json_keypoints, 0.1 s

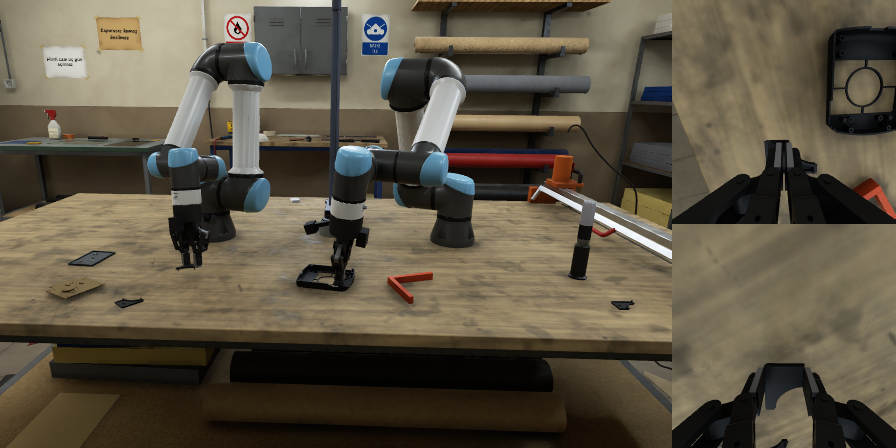R 428 -371 816, 14 5 -99, 46 88 11, 37. L 581 42 849, -13 -10 -99, -97 23 10, 1. Camera 1589 66 1260, -96 -3 -28, -4 100 1
{"right": {"points": [411.9, -377.0, 935.0, 415.1, -395.9, 813.1, 441.2, -345.5, 819.4]}, "left": {"points": [596.4, 53.9, 967.3, 570.6, 44.8, 850.0, 591.4, 40.0, 847.7]}}

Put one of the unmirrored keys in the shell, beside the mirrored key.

{"right": {"points": [411.8, -377.1, 935.1, 417.3, -391.6, 813.7, 439.0, -349.7, 819.0]}, "left": {"points": [591.5, 51.7, 966.3, 566.1, 42.5, 848.9, 585.9, 37.9, 846.8]}}
